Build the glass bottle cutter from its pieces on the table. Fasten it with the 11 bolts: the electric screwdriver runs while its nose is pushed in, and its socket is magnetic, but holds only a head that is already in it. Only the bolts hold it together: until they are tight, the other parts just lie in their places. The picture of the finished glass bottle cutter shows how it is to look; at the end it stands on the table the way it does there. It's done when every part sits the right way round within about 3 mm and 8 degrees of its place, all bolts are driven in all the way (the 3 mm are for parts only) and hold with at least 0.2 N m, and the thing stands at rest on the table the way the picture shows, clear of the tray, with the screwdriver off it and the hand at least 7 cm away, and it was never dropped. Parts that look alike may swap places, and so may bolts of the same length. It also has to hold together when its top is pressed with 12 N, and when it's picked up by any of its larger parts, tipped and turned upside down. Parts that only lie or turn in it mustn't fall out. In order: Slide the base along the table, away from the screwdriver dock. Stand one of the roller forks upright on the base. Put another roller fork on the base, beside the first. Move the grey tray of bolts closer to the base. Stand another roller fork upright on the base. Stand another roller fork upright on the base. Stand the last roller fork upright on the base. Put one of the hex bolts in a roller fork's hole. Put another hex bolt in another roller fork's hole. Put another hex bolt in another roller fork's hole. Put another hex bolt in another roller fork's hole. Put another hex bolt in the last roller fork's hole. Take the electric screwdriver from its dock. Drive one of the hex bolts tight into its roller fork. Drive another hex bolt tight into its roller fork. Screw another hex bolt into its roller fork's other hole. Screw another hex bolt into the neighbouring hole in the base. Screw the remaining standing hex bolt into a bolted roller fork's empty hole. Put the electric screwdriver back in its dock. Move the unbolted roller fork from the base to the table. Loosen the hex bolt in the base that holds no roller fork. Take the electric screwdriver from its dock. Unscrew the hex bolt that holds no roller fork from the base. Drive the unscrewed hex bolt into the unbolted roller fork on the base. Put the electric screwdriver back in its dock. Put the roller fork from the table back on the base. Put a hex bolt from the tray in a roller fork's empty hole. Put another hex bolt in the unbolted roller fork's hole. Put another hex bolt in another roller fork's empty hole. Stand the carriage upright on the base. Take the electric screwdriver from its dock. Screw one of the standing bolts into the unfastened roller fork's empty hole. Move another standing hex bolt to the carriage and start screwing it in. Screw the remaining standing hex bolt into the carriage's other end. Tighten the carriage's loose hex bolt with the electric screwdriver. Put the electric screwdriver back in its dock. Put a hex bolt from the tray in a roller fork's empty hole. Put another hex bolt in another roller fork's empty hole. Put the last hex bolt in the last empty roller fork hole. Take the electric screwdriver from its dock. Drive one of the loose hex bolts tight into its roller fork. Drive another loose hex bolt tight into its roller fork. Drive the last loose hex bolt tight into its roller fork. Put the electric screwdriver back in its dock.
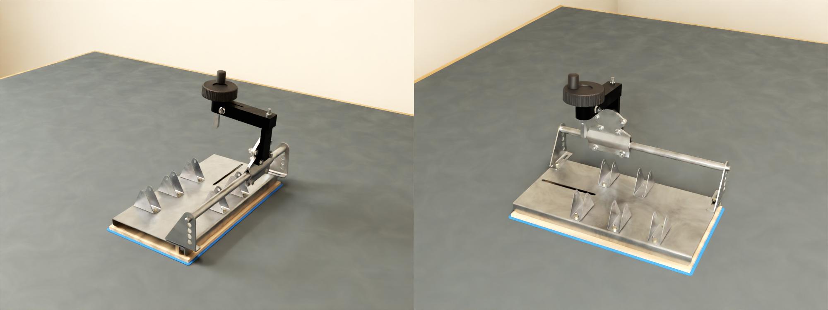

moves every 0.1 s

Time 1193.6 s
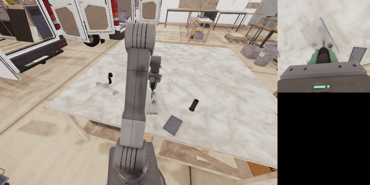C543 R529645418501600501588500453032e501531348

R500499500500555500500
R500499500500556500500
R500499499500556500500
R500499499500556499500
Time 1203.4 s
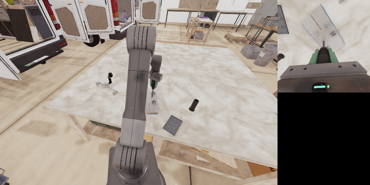C543 R530645421499600499418500557032e502533351

R503497504
R502497502
hold
hold
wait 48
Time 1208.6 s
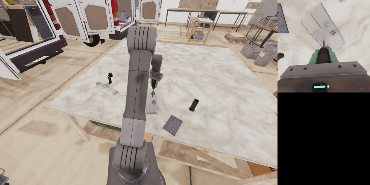C543 R531645422499600499418500557032e502534352

R499498499500508500500
R499499498500529500500
R499500497500548499500
R499500496500555499500
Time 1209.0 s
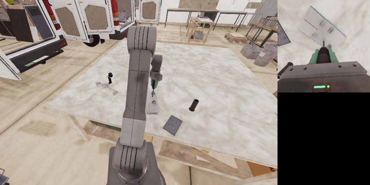C543 R531645422499600499446501584032e502534352

R498499495500555500500
R498498495500555500500
R498498496500556500500
R498499496500556500500
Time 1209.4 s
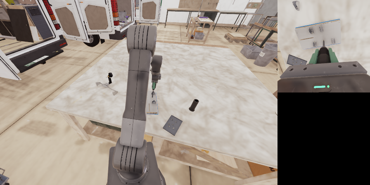C543 R530645420499600500524501597032e502533351

R498499496500555500500
R499499496500555499500
R499499496500556499500
R498499496500556500500
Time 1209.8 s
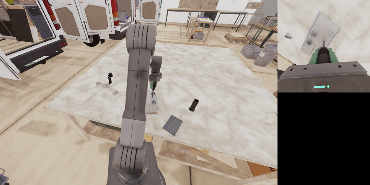C543 R530646419500600500587500549032e502532350

R498499497500547500500
R499499498500526500500
hold
hold
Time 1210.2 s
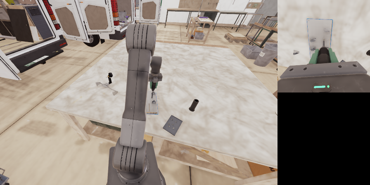C543 R530646419500600501600500507032e502532349

hold
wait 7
R499498499500501500500
hold
hold
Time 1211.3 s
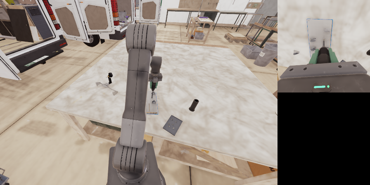C543 R530646419500600501600500507032e502532349

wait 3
R500498500
R500499504
R499500506
R499501504
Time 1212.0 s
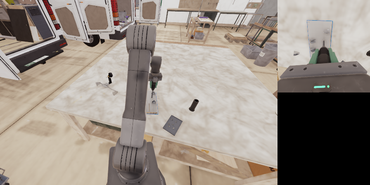C543 R529646421500600501600500507032e502533351

R499501500500498499500
R499501499500492499500
R499500499500486500500
R499500500500481501500
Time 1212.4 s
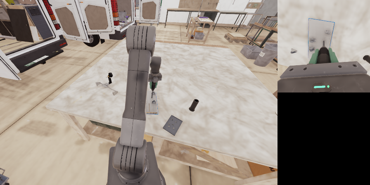C543 R529647421500600500598500521032e502533351

R499499500501478500500
R499499499501476500500
R499499498500474500500
R500499498500474500500
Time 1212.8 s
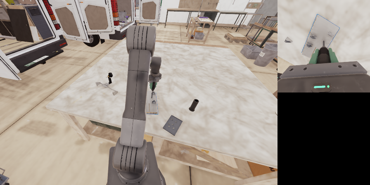C543 R529648421499600501584500555032e502533352

R501498498500474500500
R501499499500475500500
R500499500500475500500
R500498500500474500500
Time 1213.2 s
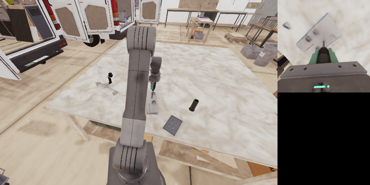C543 R530648421499600500558500582032e502534352

R499498499500474500500
R498498499501474500500
R498498499501474500500
R499498498500475500500
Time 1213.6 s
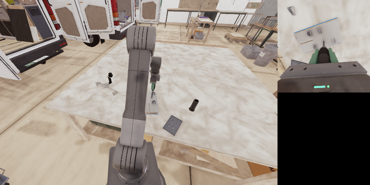C543 R529648421499600500522500597032e502533352

R499498498500475500500
R500498498500474500500
R501498499500474500500
R501499499500475500500
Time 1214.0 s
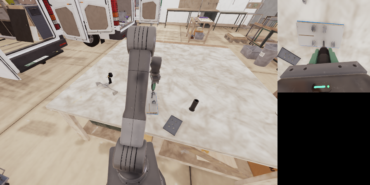C543 R530648421499600500484500599032e502534352

R500499499500470500500
R499499499500459500500
R498500499501450500500
R499501499501447500500
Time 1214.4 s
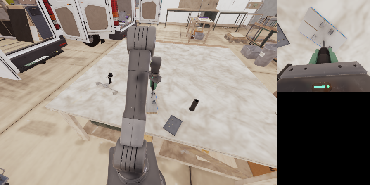C543 R529648421499600499429500571032e502534352

R499501499500446500500
R500501499500445500500
R500501498500445500500
R500501498501446500500
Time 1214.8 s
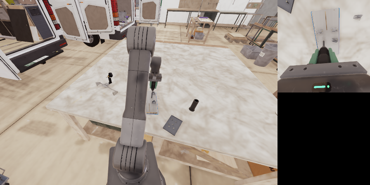C543 R530648421499600499400499498032e502534352

R499501499501446500500
R499500499500446499500
R499500499500446499500
R499500498501446500500
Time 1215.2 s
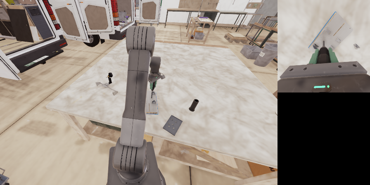C543 R529648421501600499432500427032e501534352

R500501498501445500500
R500501499500445500500
R500501500500446500500
R500501500500446500500
